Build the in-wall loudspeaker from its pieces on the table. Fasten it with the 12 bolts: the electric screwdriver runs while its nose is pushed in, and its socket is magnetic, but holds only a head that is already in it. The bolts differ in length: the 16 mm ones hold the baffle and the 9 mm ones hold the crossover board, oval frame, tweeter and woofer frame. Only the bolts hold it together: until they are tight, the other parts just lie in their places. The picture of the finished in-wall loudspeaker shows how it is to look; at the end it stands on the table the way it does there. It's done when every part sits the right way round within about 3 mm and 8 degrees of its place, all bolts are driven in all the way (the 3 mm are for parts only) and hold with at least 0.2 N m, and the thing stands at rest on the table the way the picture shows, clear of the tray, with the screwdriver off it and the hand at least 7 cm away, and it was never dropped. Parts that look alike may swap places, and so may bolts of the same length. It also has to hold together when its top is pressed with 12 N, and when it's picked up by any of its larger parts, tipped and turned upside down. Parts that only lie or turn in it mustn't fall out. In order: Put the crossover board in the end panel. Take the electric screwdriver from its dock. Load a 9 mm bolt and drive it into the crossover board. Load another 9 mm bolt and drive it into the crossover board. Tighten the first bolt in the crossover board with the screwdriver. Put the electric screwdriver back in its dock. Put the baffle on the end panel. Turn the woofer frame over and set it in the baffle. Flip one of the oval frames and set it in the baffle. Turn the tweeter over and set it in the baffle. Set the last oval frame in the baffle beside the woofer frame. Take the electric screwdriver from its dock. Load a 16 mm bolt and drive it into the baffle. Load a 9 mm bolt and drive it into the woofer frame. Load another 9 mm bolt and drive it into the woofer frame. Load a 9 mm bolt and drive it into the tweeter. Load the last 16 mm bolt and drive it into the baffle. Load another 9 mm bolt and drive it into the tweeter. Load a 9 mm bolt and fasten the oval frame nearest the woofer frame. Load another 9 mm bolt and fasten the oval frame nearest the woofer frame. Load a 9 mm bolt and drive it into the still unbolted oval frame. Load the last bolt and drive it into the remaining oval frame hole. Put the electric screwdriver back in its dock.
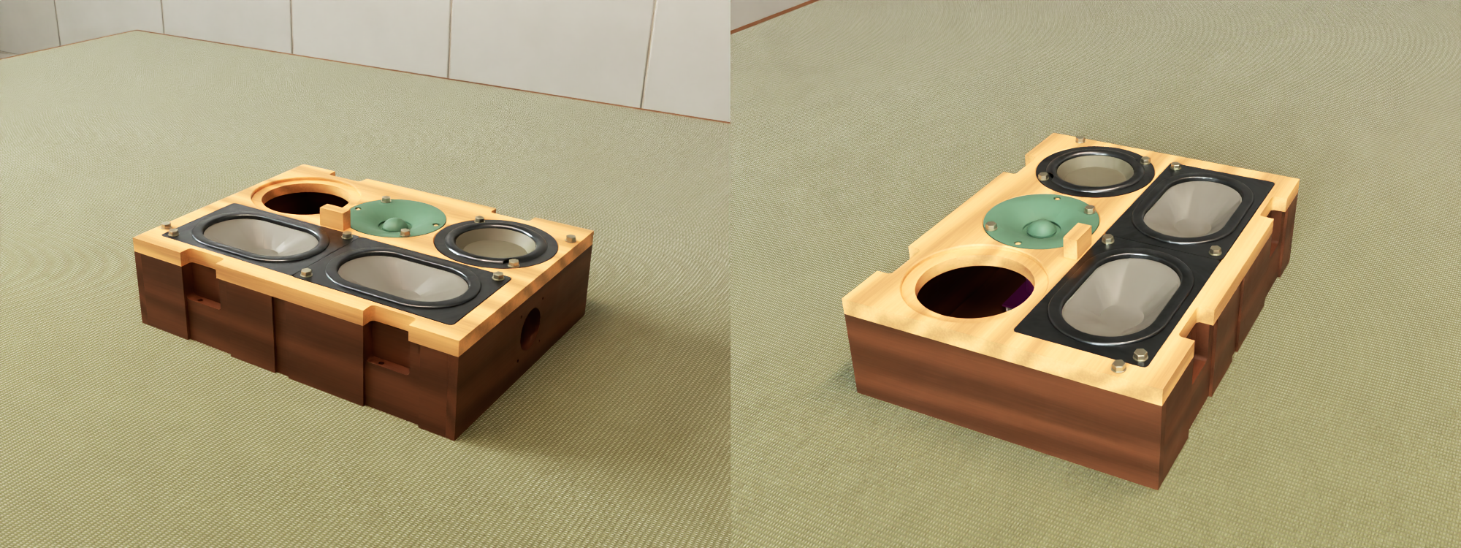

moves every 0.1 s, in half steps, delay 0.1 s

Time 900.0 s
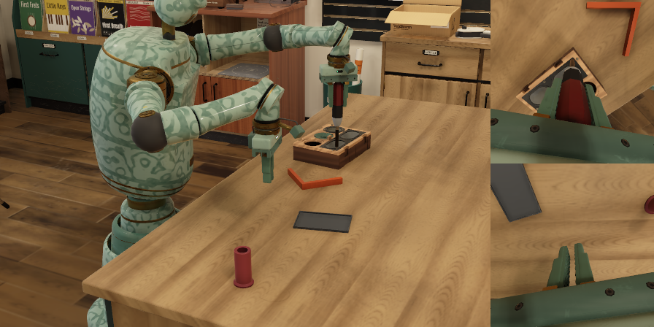C522 R505674645504600503472504404009e441627615 L562661763499600500400499496031e518618817

L497498501
L497498501
hold
L500498500
L500500500
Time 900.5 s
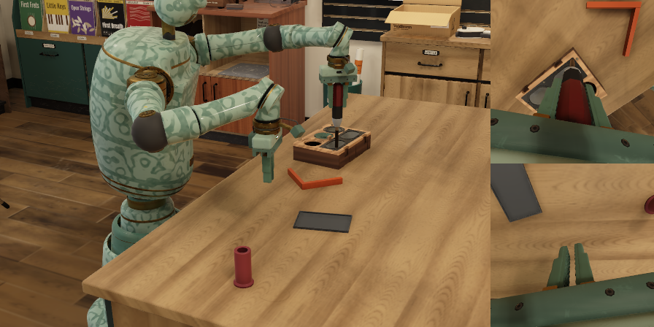C522 R505674645504600503472504404009e441627615 L562661763499600500400499496031e518618818

L498502499
hold
hold
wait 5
L498502499
L498508499
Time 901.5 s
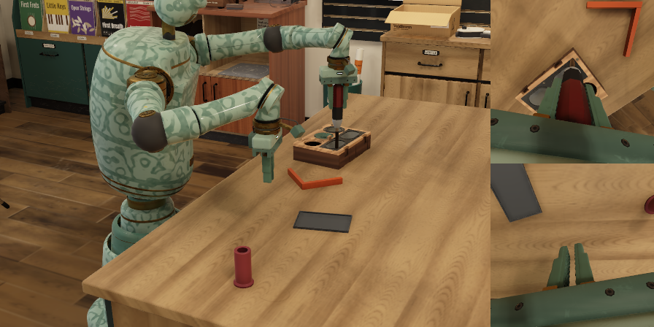C522 R505674645504600503472504404009e441627615 L562662763499600500400499496031e518619818

L498510499
L500514500
L500512500
hold
L497508501
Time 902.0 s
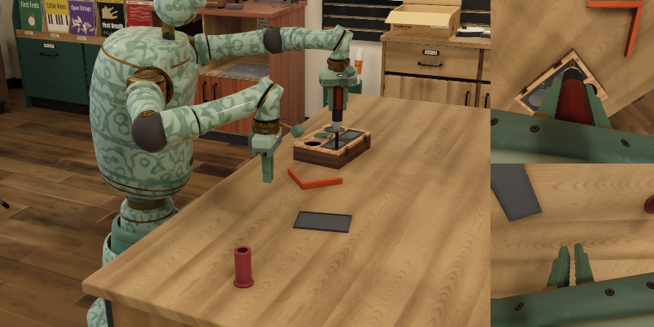C522 R505674645504600503472504404009e441627615 L562664763499600500400499496031e518620817

hold
hold
L500510500
hold
hold
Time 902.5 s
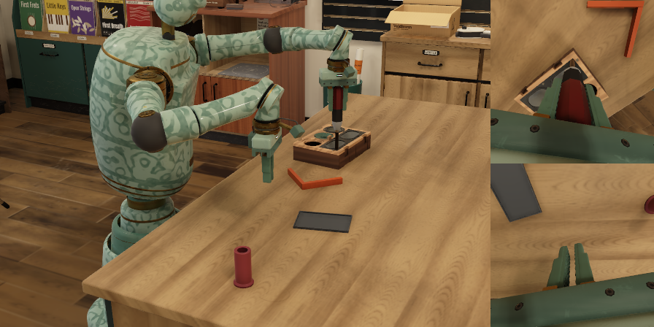C522 R505674645504600503472504404009e441627615 L562664763499600500400499496031e518620818

hold
hold
hold
hold
L498510499
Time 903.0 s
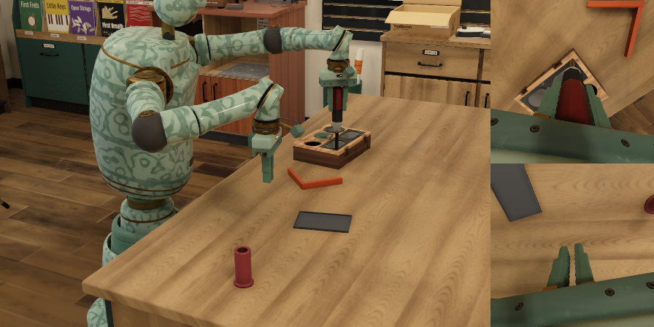C522 R505674645504600503472504404009e441627615 L562664763499600500400499496031e518620818

hold
L500510500
hold
hold
hold
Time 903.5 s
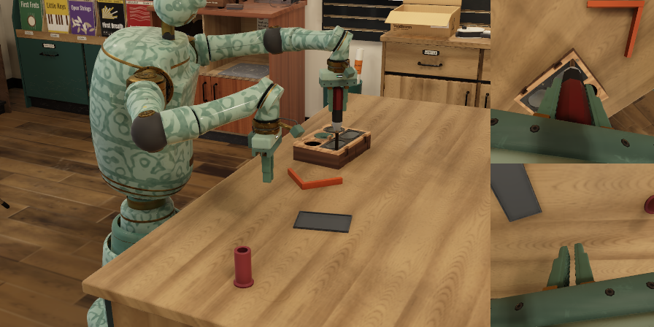C522 R505674645504600503472504404009e441627615 L562664763499600500400499496031e518620818

hold
L499510502
hold
hold
hold
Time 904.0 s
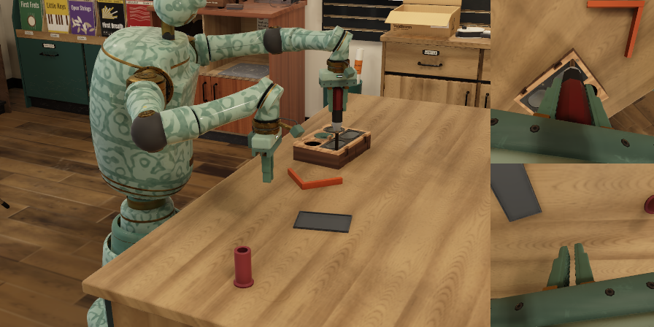C522 R505674645504600503472504404009e441627615 L562664763499600499400499496031e518620818

hold
hold
hold
hold
hold
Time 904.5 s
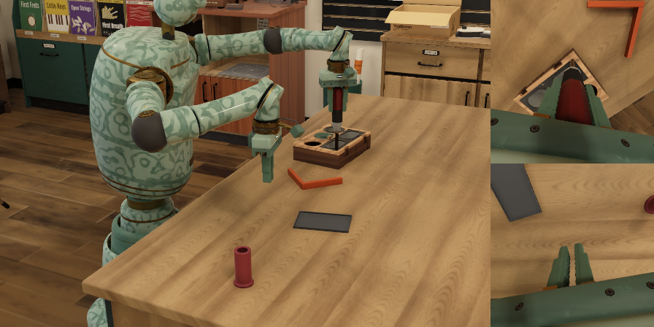C522 R505674645504600503472504404009e441627615 L562664763499600499400499496031e518620818

hold
hold
hold
hold
hold
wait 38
